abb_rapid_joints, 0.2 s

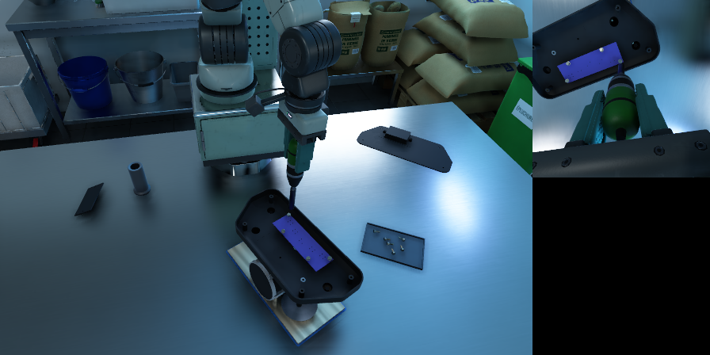R joints 7 16 25 122 -11 44 -78, 369 62 1051, 0 -2 -100, -97 -22 0, 36. Camera 883 -114 1517, -70 16 -69, 20 98 2
MoveAbsJ [7.4,16.2,25.2,121.6,-11.2,44.2,-77.8], vmax, fine, tool0;
g_MoveTo 35.9;

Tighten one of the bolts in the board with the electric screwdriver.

MoveAbsJ [7.3,17.0,24.9,121.9,-11.7,43.3,-77.6], vmax, fine, tool0;
g_MoveTo 25.9;
